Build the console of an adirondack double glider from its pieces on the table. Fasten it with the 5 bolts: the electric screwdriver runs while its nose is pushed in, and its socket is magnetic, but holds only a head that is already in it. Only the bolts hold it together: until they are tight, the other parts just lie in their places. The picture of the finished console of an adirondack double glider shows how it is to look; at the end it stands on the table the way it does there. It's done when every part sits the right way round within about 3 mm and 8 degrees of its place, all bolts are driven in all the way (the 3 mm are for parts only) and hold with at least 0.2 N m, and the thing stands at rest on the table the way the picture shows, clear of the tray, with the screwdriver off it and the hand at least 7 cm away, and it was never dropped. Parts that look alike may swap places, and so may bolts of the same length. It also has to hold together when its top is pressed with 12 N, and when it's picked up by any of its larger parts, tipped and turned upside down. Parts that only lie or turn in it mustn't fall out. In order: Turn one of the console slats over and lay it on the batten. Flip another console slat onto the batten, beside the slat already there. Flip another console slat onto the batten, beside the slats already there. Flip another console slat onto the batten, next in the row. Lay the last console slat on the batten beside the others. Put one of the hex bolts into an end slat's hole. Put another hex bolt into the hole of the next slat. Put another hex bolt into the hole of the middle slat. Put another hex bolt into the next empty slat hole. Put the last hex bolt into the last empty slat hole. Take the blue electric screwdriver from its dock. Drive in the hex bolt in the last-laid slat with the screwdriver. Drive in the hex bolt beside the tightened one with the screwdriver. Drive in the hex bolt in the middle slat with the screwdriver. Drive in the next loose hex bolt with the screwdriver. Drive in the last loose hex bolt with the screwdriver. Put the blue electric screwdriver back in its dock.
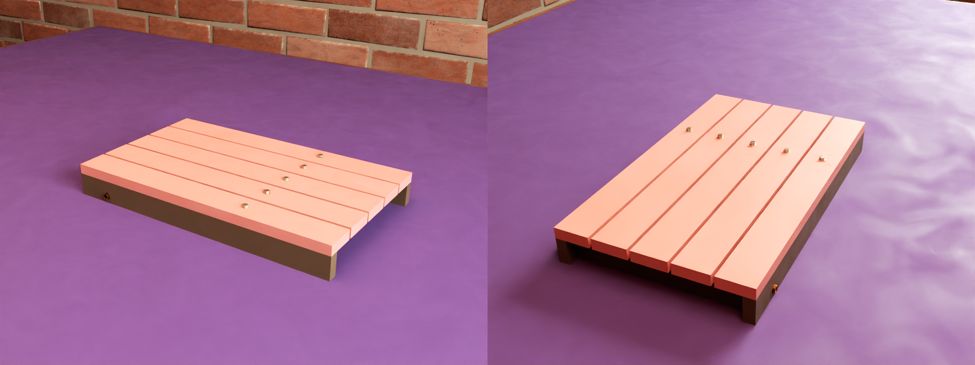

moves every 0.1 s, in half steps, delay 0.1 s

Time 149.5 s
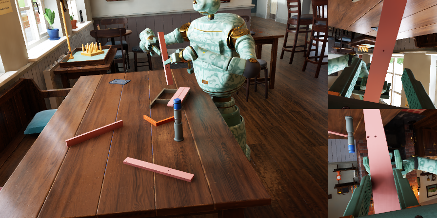C523 R492591674546537419584512553034e463601784 L501601658446541574416487447062e595596589

L479498542
L483500532500500500500
L488504523
L491504516
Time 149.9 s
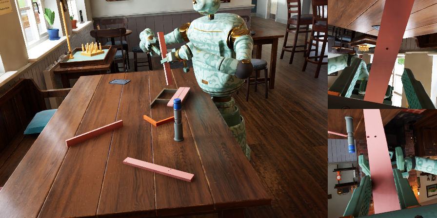C523 R492591674546537419584512553034e463601784 L496601666447541574416488447062e587597591

L494504511
hold
hold
hold
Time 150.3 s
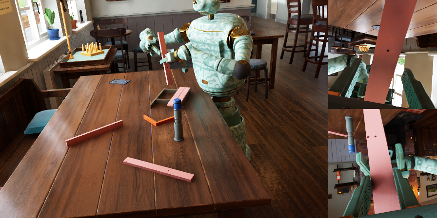C523 R492591674546537419584512553034e463601784 L495602668447541574416488447062e585597592

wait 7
L500500500500500500460
L500500500500500500460
L502498501500500500460
L502498501
hold
L502500501500500500465
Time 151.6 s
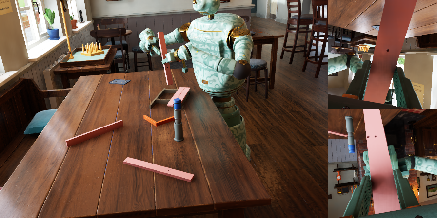C523 R492591674546537419584512553034e463601784 L495601668447541574416488447034e585597592

hold
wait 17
R500498500500500500518
hold
L500498500
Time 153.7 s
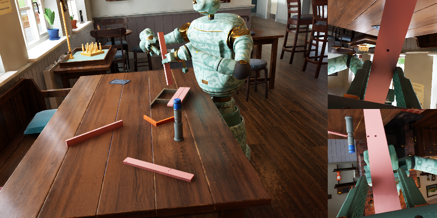C523 R492591674546537419584512554052e463601783 L495602668447541574416488446034e585598592

hold
hold
R495494514
R484486531
R470482550502500504500
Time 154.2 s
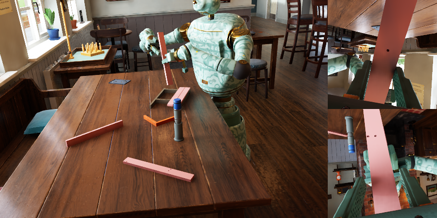C523 R492591674546537419584512554052e464600784 L495602667447541574416488447034e585597592

R458484559507500508503
R443498562519504514500
R430518563533508525500
R420530562543510533500 L508494493
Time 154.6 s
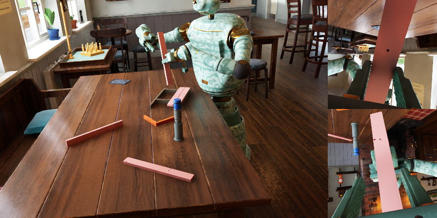C523 R483588686543545421584514553055e465594794 L495602668447541574416488447034e585597592

R417532563546510535505 L516492482497502500500
R416532564548510536500 L511512488482508497500
R414532568548510536500 L499542504463514492500
R411532568549510535500 L488564519450518490500
